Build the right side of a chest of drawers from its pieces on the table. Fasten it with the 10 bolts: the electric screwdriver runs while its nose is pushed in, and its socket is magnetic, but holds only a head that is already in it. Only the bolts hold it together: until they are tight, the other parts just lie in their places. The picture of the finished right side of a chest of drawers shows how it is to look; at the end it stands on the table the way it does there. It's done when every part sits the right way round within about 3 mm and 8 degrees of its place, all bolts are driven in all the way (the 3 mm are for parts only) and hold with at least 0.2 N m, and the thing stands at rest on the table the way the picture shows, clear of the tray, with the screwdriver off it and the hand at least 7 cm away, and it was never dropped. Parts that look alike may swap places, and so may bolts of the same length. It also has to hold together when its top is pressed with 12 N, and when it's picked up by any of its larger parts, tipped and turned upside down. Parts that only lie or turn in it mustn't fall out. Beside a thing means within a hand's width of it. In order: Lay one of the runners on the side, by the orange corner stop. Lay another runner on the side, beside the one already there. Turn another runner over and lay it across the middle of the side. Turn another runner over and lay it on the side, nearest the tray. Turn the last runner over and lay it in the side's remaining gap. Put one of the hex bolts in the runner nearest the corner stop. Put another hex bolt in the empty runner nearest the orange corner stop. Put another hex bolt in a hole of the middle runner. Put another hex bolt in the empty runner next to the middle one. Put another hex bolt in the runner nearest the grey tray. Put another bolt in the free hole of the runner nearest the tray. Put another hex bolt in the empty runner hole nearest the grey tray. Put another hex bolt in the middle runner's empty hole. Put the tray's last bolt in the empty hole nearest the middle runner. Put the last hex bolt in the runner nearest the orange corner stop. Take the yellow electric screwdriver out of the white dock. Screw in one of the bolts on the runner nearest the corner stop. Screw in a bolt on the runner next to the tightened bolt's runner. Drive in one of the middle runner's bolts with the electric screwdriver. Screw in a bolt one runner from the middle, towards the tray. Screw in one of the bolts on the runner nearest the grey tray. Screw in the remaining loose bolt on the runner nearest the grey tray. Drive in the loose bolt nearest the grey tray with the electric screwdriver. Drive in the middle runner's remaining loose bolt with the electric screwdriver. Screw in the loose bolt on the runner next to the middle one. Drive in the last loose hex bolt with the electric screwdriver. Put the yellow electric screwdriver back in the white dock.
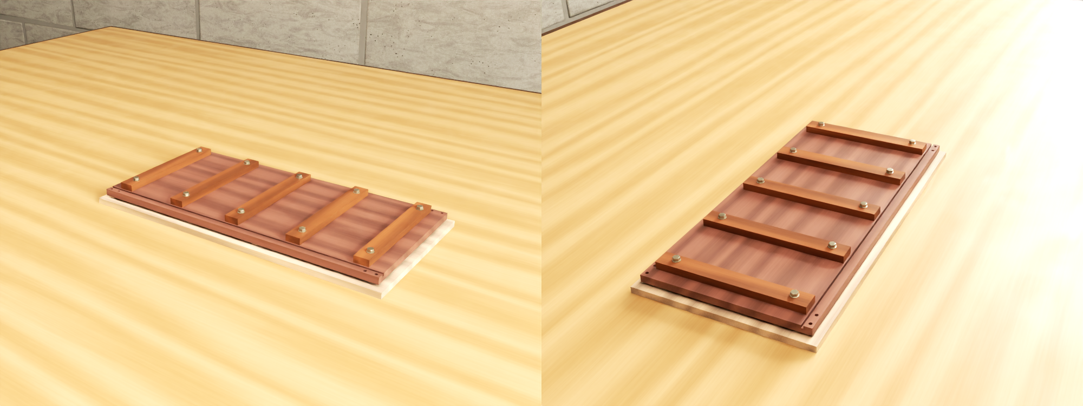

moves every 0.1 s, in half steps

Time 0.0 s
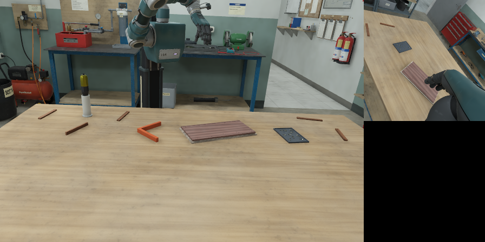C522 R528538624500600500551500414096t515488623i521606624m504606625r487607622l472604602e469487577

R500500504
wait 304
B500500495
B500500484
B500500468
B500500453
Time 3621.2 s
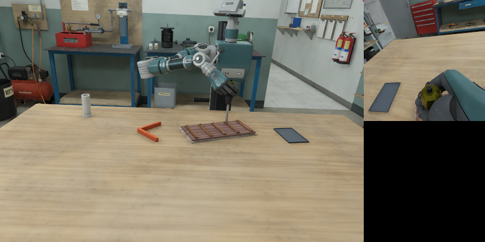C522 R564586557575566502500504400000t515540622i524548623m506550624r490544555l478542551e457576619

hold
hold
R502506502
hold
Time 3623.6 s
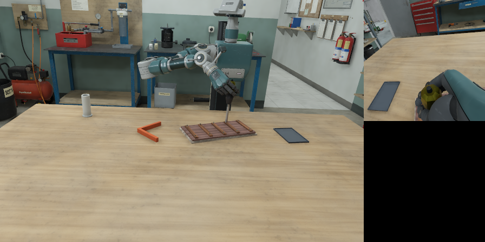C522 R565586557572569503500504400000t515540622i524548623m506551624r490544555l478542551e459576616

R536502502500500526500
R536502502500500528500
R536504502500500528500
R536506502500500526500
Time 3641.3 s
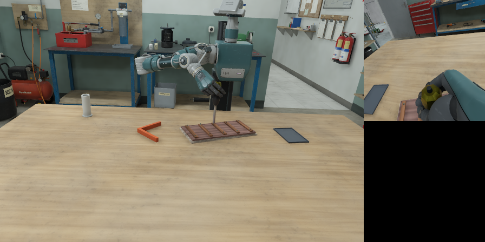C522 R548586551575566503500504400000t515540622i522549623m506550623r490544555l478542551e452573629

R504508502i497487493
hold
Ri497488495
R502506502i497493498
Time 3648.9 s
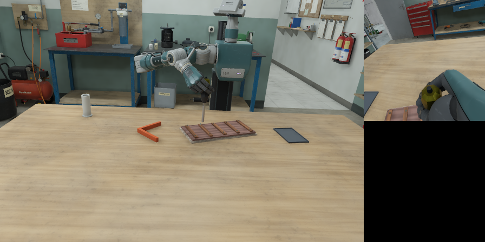C522 R534581542575566502500504400000t514539622i522549623m506550623r490544555l478542551e451571631

Ri497487494
hold
Ri497492496
Rt500530485i497498499m498484488
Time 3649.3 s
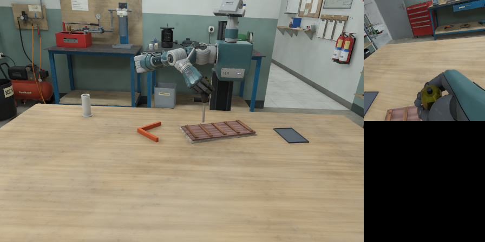C522 R534581542575566502500504400000t514539622i524547623m506550623r490544555l478542551e451571631

hold
Ri497492496
Ri496489495m498484489
hold
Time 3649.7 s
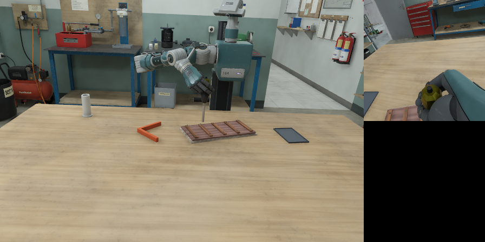C522 R534581542575566502500504400000t514540622i522549623m506550623r490544555l478542551e451571631

Ri497490496
Ri498485493
hold
Ri497488494
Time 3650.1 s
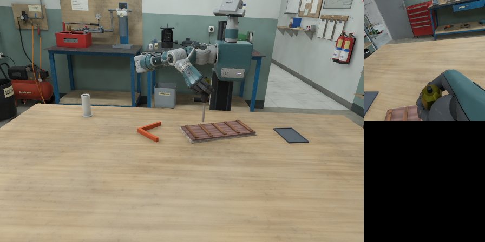C522 R534581542575566502500504400000t514540622i521549623m506550623r490544555l478542551e451571631

Ri498486493
Ri498484492
hold
Ri498485493
Ri497488494
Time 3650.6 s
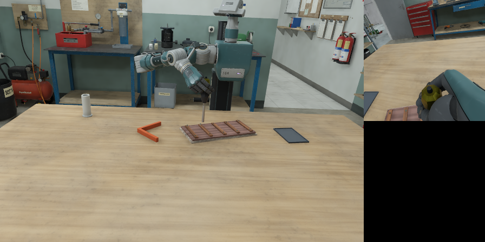C522 R534581542575566502500504400000t514539622i522548623m506550623r490544555l478542551e451571631

hold
Ri497490495
Ri497500500m498483488
hold
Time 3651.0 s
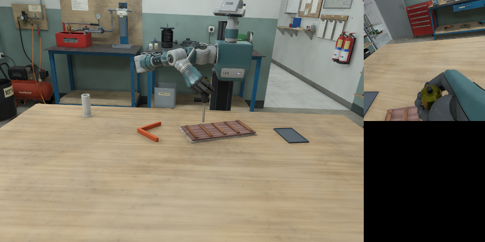C522 R534581542575566502500504400000t514540622i524548623m506550623r490544555l478542551e451571631

Ri497493497m498484488
Ri496489495m499484489
Ri496488495
hold
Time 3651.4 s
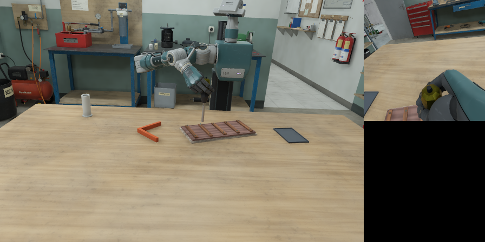C522 R534581542575566502500504400000t514540622i521550624m505550623r490544555l478542551e451571631

Ri498484492m499485490
Rt499529485i498481490
hold
Ri497487494m499484489
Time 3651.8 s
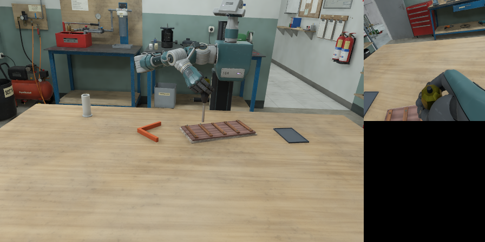C522 R534581542575566502500504400000t514540622i523547623m506550623r490544555l478542551e451571631

Ri497491496m498484488
Ri497493497
Ri497494497m499484489
Ri497487494
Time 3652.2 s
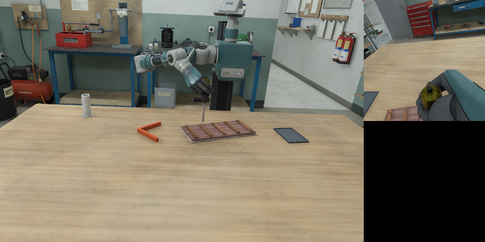C522 R534581542575566502500504400000t514540622i522549623m506550623r490544555l478542551e451571631

hold
Ri497491496
Ri497497499
Rt500530485
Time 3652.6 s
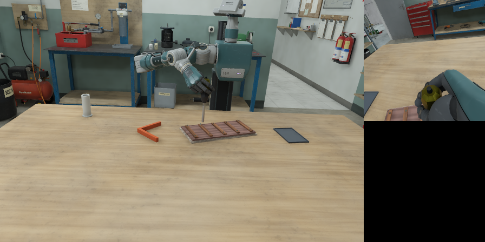C522 R534581542575566502500504400000t514539622i524547623m506550623r490544555l478542551e451571631

Ri497492497
Ri496489495m499485489
hold
Ri496490495
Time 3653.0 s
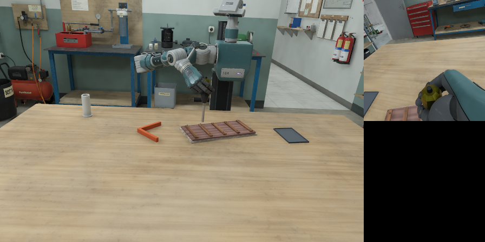C522 R534581542575566502500504400000t514540622i523549624m506550623r490544555l478542551e451571631

Ri497489494
Ri497488494
Ri497489495
Ri497495498
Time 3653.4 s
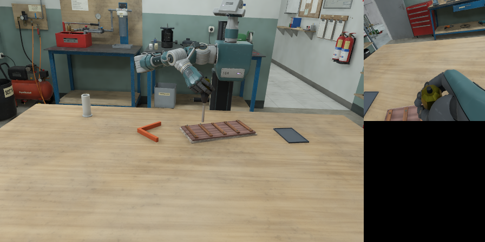C522 R534581542575566502500504400000t514539622i525547622m506550623r490544555l478542551e451571631

Ri497498500m499484489
Ri497495498
Ri496490495m499485489
Ri496488494
hold
Ri497488494
hold
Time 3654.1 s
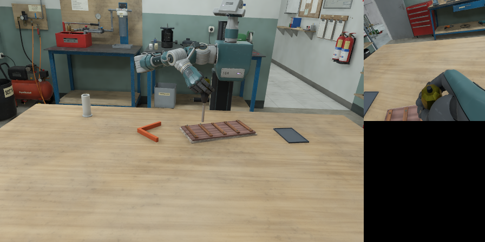C522 R534581542575566502500504400000t514540622i522549623m506550623r490544555l478542551e451571631

Ri497487494
Ri498484492
Rt499529485i498486493
Ri497495498m499484489
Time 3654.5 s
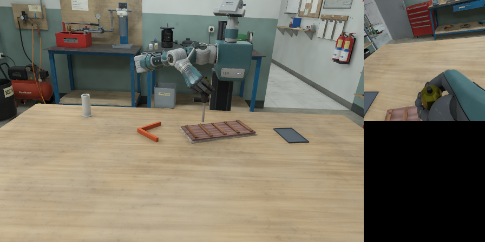C522 R534581542575566502500504400000t514539622i523547622m506550623r490544555l478542551e451571631

Ri497493497
Ri497488494m499485489
Ri497488494
Ri497490495
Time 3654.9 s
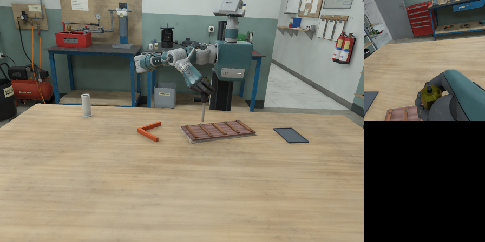C522 R534581542575566502500504400000t514539622i525546622m506550623r490544555l478542551e451571631

Rt500530485i497499500m499484489
Ri497498500
Ri497493497
Ri496488494m499485489
Rt499529485i496487494
hold
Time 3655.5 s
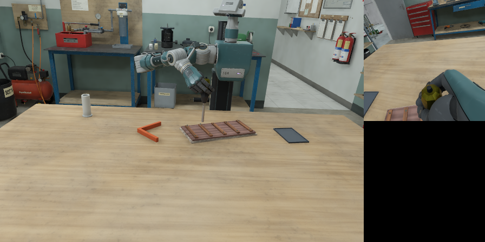C522 R534581542575566502500504400000t514540622i522549623m506550623r490544555l478542551e451571631

Ri497487493
Ri497486493
Ri497488494
Ri497498500m499484489
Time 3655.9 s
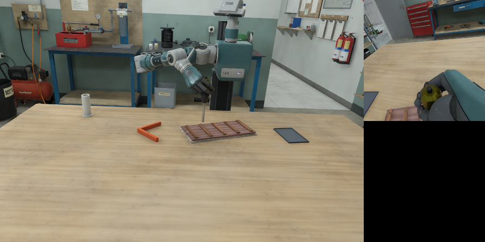C522 R534581542575566502500504400000t514539622i525546622m506550623r490544555l478542551e451571631

Rt500530485i497500501
Ri497497499
Ri496489494m499485489
Rt499529485i496486493
hold
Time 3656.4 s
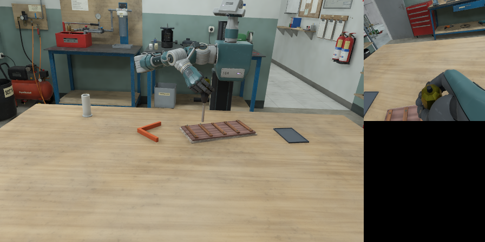C522 R534581542575566502500504400000t515540622i523548623m506550623r490544555l478542551e451571631

Ri497490496
Ri497493497m499484489
hold
Ri497490495
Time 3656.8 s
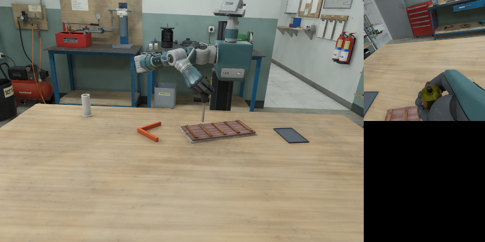C522 R534581542575566502500504400000t515540622i524549623m506550623r490544555l478542551e451571631

Ri497491496m499485489
hold
Rt500529485i497494498
R500498504i497493497
R498500504i496492496
R499500508i496490495
R499502508
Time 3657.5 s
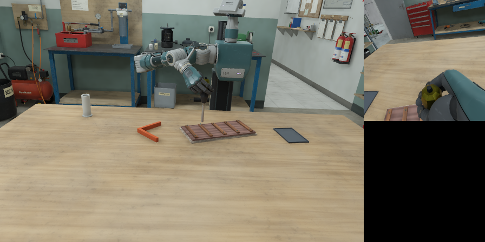C522 R533581543575566502500504400000t515540622i523549623m506550623r490544555l478542551e451571632

R499502510i497488494
R497504510i497489495
R497504510i497490496
R497504508i497491496
